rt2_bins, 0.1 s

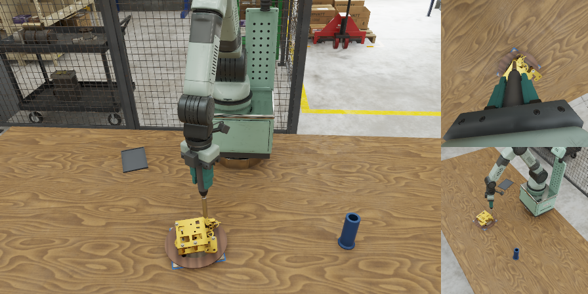R 403 -77 201, 0 0 -100, 50 87 0, 30. Camera 1105 63 806, -82 -10 -57, -10 99 -3

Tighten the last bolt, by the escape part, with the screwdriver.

0 128 128 127 128 128 128 254
